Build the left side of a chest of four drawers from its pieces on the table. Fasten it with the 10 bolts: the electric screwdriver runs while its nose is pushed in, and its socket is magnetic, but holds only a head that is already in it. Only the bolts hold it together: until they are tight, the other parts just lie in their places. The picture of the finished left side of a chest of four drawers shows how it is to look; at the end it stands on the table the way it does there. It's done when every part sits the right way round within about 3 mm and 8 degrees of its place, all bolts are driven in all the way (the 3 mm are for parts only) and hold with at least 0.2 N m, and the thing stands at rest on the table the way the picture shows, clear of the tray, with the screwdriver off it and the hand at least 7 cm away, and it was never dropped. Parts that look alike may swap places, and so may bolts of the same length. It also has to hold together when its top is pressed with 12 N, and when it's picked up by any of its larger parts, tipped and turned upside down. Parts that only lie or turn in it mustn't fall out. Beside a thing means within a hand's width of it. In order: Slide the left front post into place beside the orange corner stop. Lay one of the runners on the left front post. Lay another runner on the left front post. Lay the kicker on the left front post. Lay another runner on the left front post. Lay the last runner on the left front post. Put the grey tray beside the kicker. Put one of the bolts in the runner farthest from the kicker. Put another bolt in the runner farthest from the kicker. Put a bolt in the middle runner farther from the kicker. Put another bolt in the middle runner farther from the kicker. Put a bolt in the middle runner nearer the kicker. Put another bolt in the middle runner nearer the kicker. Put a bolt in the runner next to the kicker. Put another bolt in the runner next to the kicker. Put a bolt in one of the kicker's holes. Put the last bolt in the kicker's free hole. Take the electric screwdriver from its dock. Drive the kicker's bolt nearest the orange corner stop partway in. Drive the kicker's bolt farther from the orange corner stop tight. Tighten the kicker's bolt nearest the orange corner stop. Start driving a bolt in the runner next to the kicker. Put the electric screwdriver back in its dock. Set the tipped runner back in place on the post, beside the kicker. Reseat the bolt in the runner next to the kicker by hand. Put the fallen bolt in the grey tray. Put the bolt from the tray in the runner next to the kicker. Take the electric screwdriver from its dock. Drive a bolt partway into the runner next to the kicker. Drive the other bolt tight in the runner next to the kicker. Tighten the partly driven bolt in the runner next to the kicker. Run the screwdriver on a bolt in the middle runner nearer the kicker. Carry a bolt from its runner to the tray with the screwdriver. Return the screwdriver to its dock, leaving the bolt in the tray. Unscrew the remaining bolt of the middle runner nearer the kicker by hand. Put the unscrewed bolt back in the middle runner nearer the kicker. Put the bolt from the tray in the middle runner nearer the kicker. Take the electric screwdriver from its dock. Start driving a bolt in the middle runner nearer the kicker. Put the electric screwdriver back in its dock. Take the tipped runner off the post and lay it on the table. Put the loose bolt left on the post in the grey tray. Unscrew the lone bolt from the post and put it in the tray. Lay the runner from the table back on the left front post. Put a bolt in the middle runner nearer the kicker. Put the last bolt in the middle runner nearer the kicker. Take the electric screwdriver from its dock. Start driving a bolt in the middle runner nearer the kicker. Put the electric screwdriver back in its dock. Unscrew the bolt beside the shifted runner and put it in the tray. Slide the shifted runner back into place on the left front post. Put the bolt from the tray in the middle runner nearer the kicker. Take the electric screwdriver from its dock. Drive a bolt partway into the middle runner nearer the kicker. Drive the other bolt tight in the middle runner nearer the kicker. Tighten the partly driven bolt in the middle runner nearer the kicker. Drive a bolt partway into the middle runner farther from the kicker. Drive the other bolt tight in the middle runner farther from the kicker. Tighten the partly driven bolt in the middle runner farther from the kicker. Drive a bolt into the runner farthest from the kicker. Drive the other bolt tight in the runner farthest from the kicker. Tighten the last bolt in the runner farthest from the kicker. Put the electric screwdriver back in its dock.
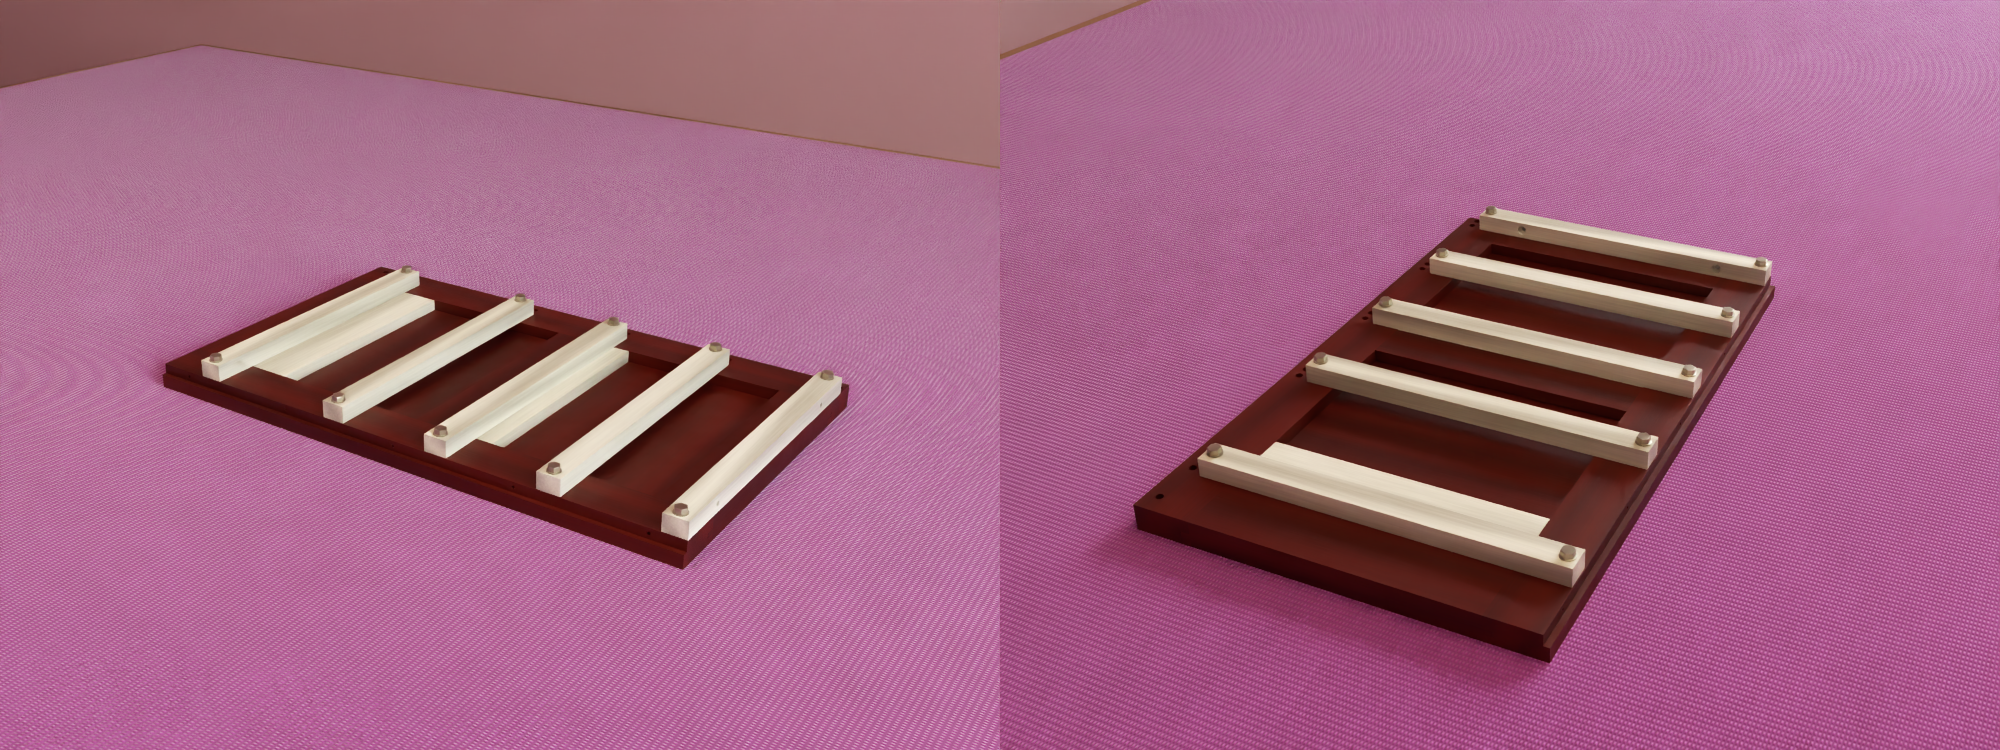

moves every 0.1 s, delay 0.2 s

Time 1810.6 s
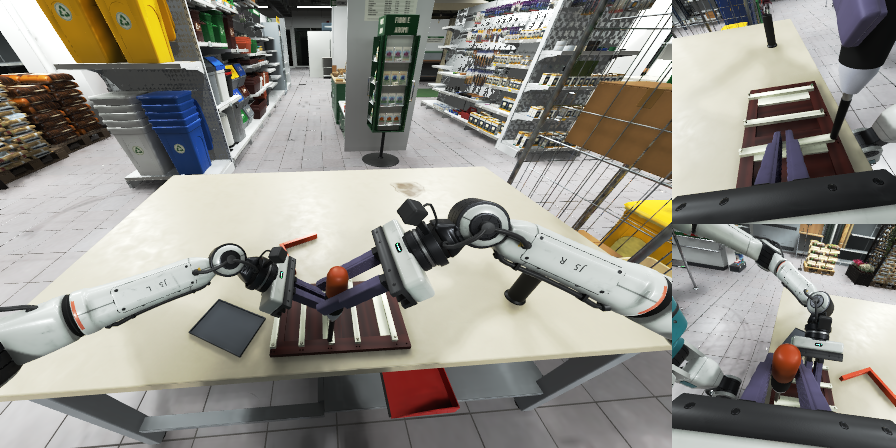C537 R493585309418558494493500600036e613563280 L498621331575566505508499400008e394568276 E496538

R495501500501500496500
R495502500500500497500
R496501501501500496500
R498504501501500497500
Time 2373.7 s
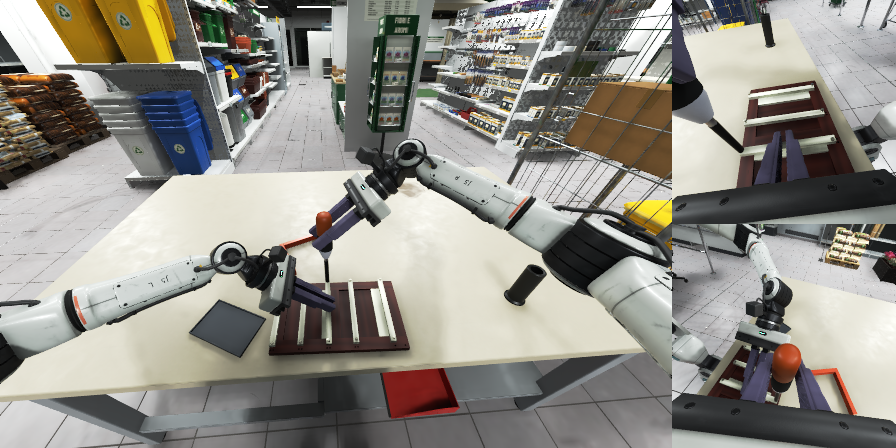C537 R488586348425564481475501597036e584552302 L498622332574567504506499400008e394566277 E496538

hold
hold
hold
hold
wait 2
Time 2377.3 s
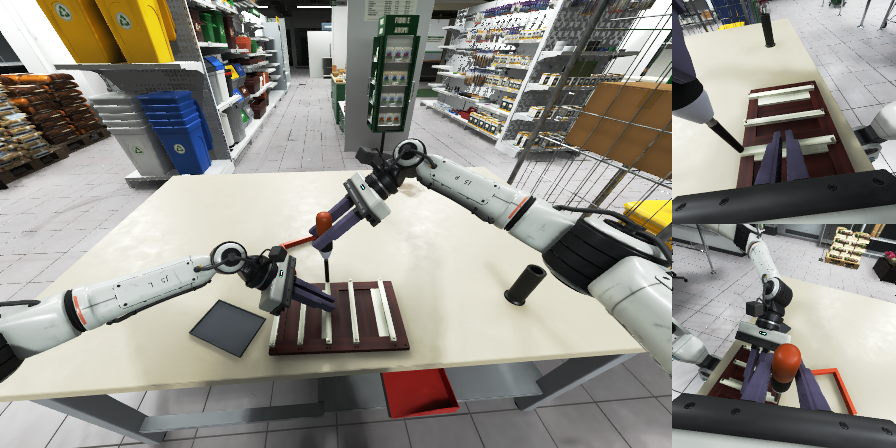C537 R488586348425564481475501597036e584551302 L498622332574567504506499400008e394566277 E496538

hold
hold
hold
hold
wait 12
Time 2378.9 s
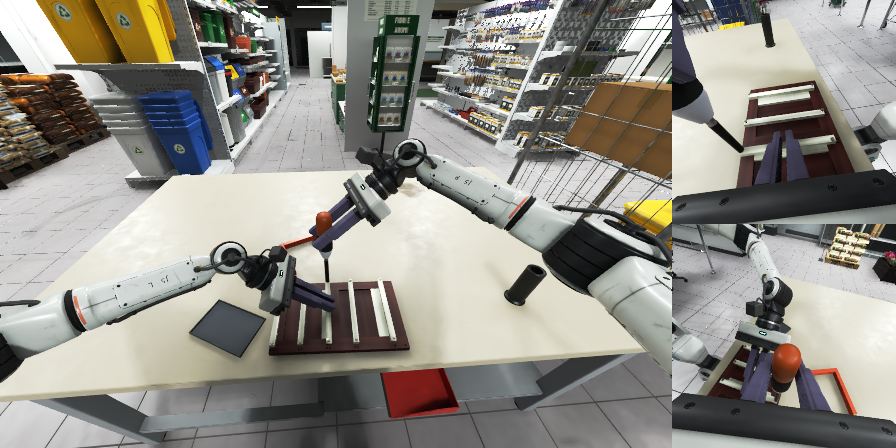C537 R488586348425564481475501597036e584551302 L498622332574567504506499400008e394566277 E496538

hold
hold
hold
hold
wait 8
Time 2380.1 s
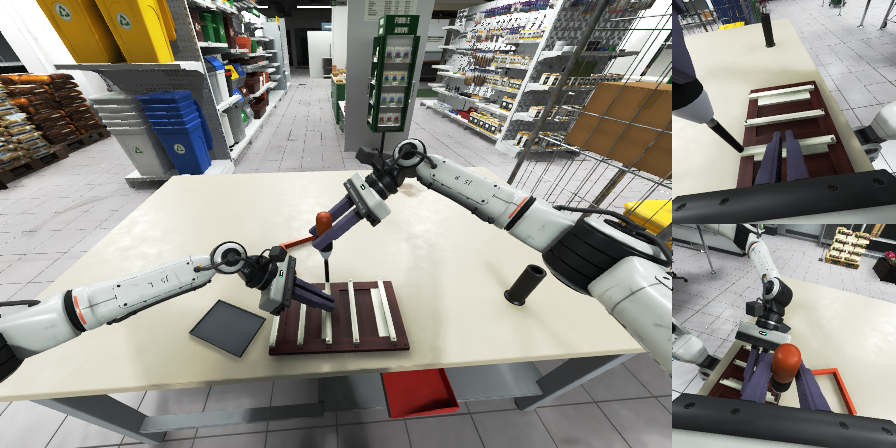C537 R488586348425564481475501597036e584551302 L498622332574567504506499400008e394566277 E496538

hold
hold
hold
hold
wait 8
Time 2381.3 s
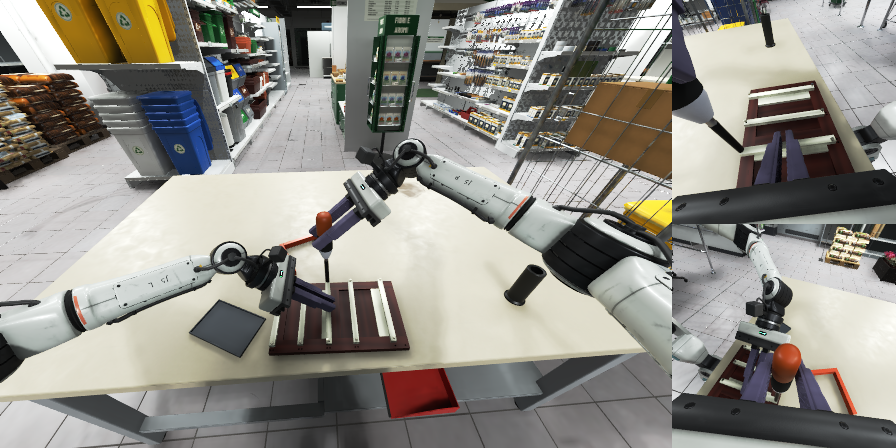C537 R488586348425564481475501597036e584551302 L497622332574567504506499400008e394566277 E496538

hold
hold
hold
hold
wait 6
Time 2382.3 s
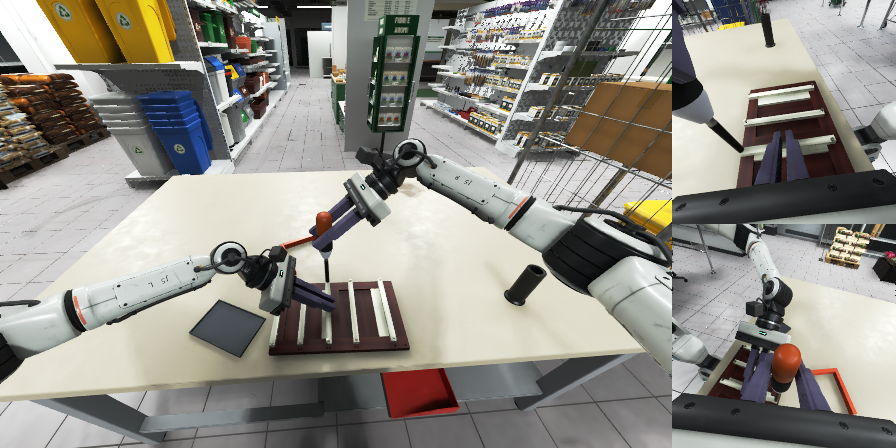C537 R488586348425564481475501597036e584551302 L498622332574567504506499400008e394566277 E496538

hold
hold
hold
hold
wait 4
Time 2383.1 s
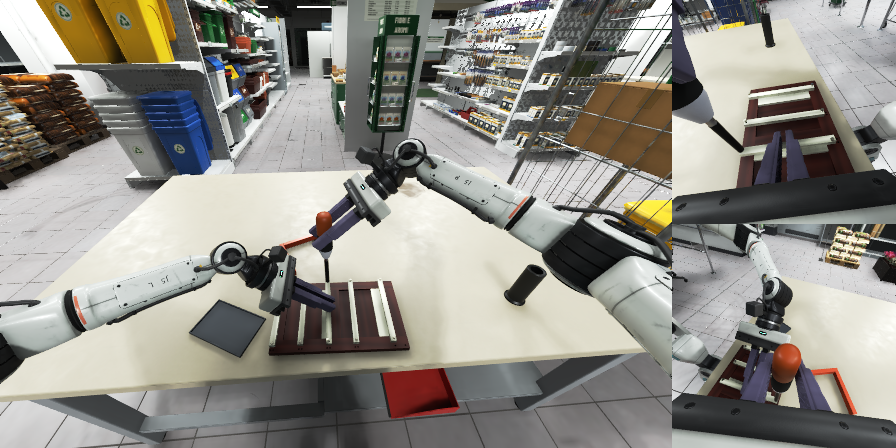C537 R488586348425564481475501597036e584551302 L498622332574567504506499400008e394566277 E496538

hold
hold
hold
hold
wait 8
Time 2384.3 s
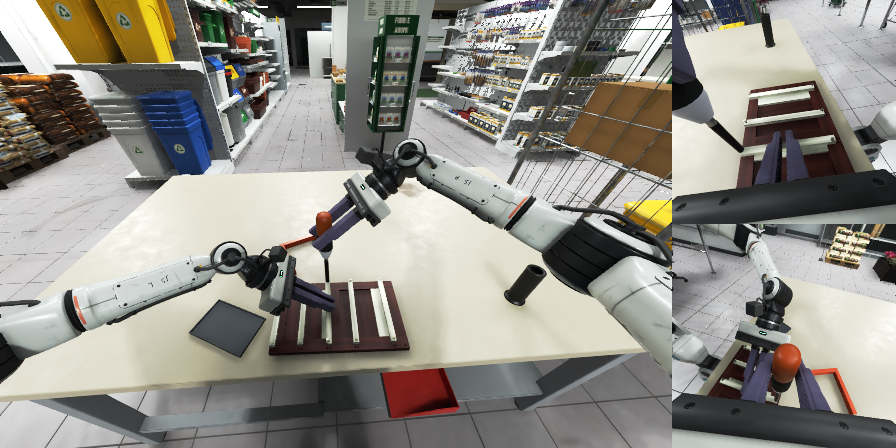C537 R488586348425564481475501597036e584551302 L498622332574567504506499400008e394566277 E496538

hold
hold
hold
hold
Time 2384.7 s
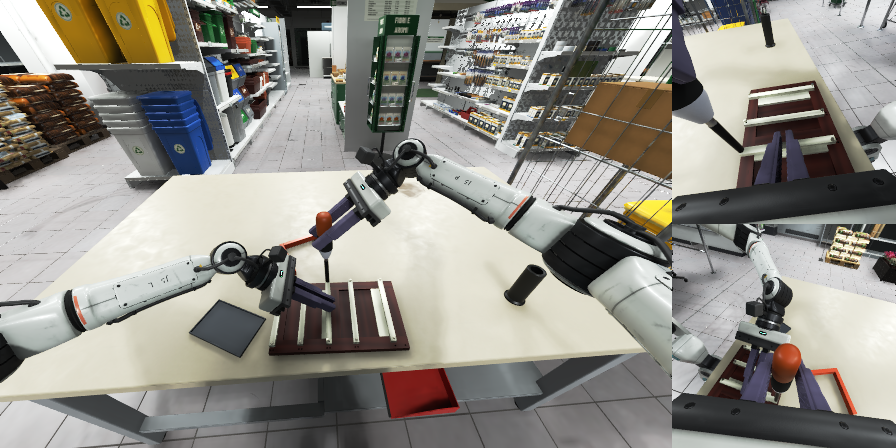C537 R488586348425564481475501597036e584551302 L498622332574567504506499400008e394566277 E496538

hold
hold
hold
hold
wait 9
